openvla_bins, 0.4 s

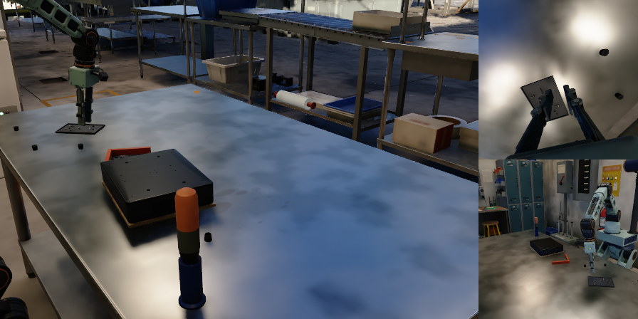R -540 -146 1587, -14 90 40, -21 37 -90, 28. Base. Camera 532, -1 -92 -38

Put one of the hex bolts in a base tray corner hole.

128 118 137 127 49 89 51 128 128 128
